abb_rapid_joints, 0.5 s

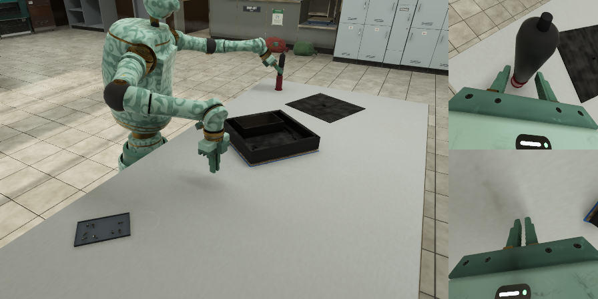R joints 70 86 -69 98 114 -94 74, 433 -520 812, 0 0 -100, 55 83 0, 9. L joints 76 54 -56 71 69 -66 48, 720 478 880, 67 15 -73, 22 -98 1, 52. Torso joints 221. Base. Camera 543 -1417 1407, -7 86 -50, 100 8 0
T_ROB_R: MoveAbsJ [70.1,85.9,-68.7,98.3,113.9,-94.0,74.0], vmax, fine, tool0;
T_ROB_R: g_MoveTo 9.2;
T_ROB_L: MoveAbsJ [75.5,53.6,-55.5,70.8,69.2,-65.6,47.5], vmax, fine, tool0;
T_ROB_L: g_MoveTo 51.8;
Set_torso [220.6];
Set_base [0.0,0.0,0.0];

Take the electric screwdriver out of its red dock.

T_ROB_R: g_MoveTo 9.6;
T_ROB_L: MoveAbsJ [76.0,52.7,-55.5,69.1,69.1,-65.1,46.4], vmax, fine, tool0;
Set_base [0.1,0.1,0.0];
